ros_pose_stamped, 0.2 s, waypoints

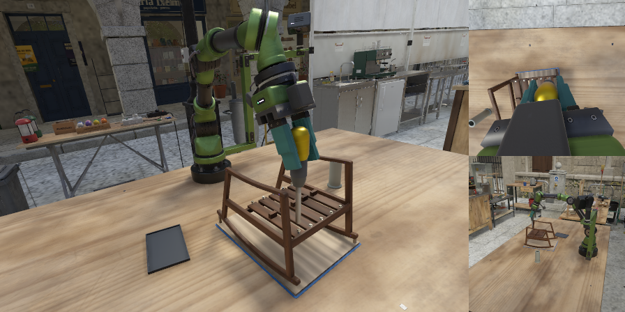R 586 -52 264, 36 7 -93, 18 -98 -1, 39. Camera 871 -317 416, -84 41 -35, 47 88 -9
pose: {position: {x: 0.5863, y: -0.0522, z: 0.2636}, orientation: {x: -0.979, y: -0.087, z: -0.184, w: 0.020}}
gripper: {position: 0.0386}

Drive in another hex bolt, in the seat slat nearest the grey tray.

pose: {position: {x: 0.5863, y: -0.0522, z: 0.2555}, orientation: {x: -0.979, y: -0.087, z: -0.182, w: 0.020}}
gripper: {position: 0.0288}
